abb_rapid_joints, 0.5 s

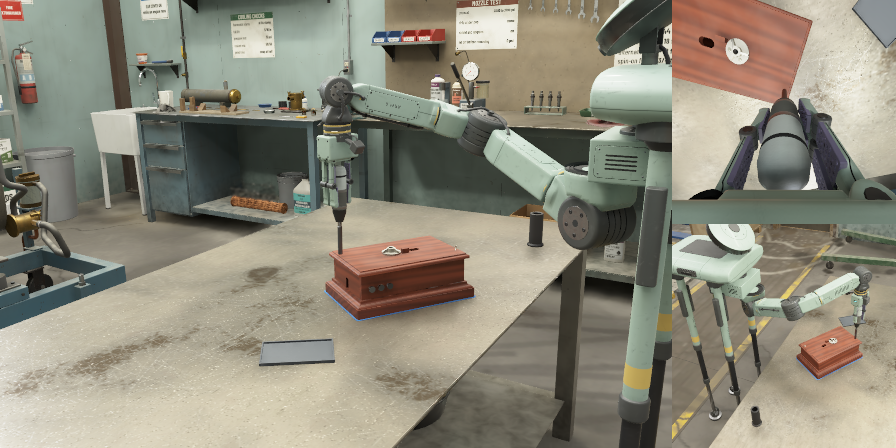R joints 31 112 -79 73 -71 106 -115, 786 88 1012, 0 0 -100, 30 95 0, 35. Torso joints 587. Base. Camera -55 1309 1359, 55 -79 -27, -82 -57 -3
MoveAbsJ [31.0,112.1,-79.2,73.3,-71.2,105.7,-115.4], vmax, fine, tool0;
g_MoveTo 35.4;
Set_torso [587.5];
Set_base [0.0,0.0,0.0];

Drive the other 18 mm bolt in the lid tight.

MoveAbsJ [31.9,113.7,-77.7,73.0,-69.6,107.6,-115.1], vmax, fine, tool0;
g_MoveTo 25.6;
